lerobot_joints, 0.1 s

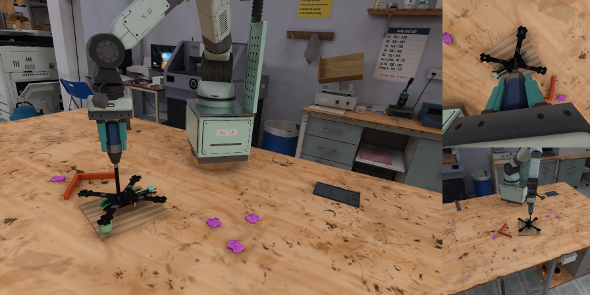R joints -71 43 -40 104 -143 -47 -82, 353 298 967, 0 1 -100, 100 8 0, 34. Camera 286 953 1220, -29 -88 -37, -96 29 7
{"j1.pos": -71.3, "j2.pos": 42.5, "j3.pos": -39.7, "j4.pos": 104.2, "j5.pos": -143.2, "j6.pos": -46.9, "j7.pos": -81.7, "grip.pos": 36}

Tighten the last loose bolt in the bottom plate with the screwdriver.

{"j1.pos": -71.4, "j2.pos": 43.6, "j3.pos": -39.2, "j4.pos": 103.3, "j5.pos": -142.7, "j6.pos": -46.7, "j7.pos": -81.1, "grip.pos": 0}
